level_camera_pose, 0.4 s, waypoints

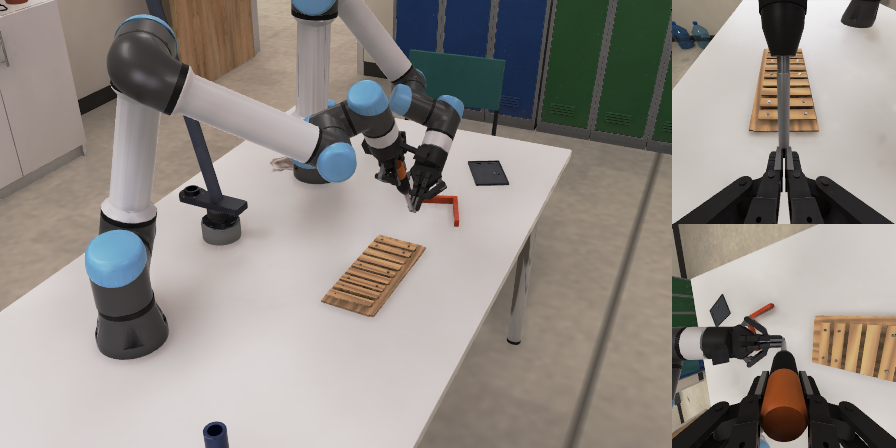R 130 789 1531, 28 84 46, -39 54 -75, 32. L 188 932 1635, -36 66 -66, -88 0 48, 2. Camera 1013, -1 52 85, 100 2 0
R533697633528584546461554425032 L547733659464566434412500548002

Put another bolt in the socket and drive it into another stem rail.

R532698633528584546461554426015 L547734659463565433412500548000
